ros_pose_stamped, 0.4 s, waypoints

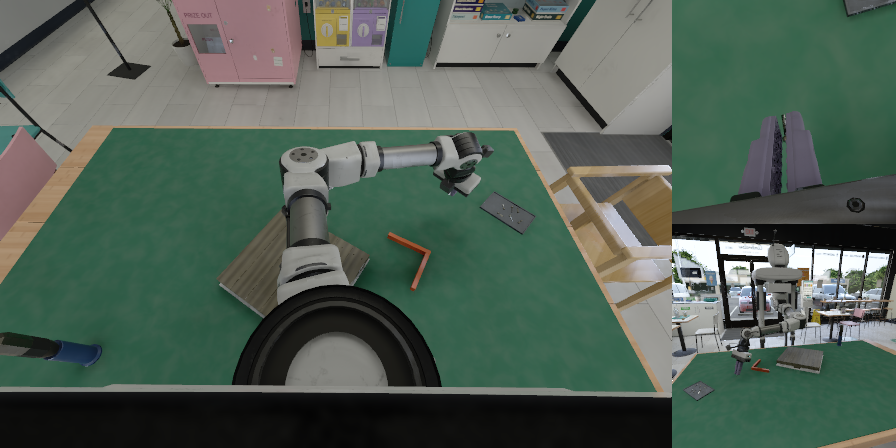R 749 -346 95, 26 -29 -92, -74 -67 0, 6. Base. Camera 239 1 706, 53 0 -85, 1 -100 0
pose: {position: {x: 0.7489, y: -0.3463, z: 0.0949}, orientation: {x: 0.897, y: -0.395, z: 0.181, w: 0.079}}
gripper: {position: 0.0060}
base: {forward: 0.0000, left: 0.0000, turn_left: 0.000}

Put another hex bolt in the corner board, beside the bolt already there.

pose: {position: {x: 0.7308, y: -0.1898, z: 0.0938}, orientation: {x: 0.934, y: -0.358, z: 0.023, w: 0.010}}
gripper: {position: 0.0000}
base: {forward: 0.0000, left: 0.0002, turn_left: 0.000}
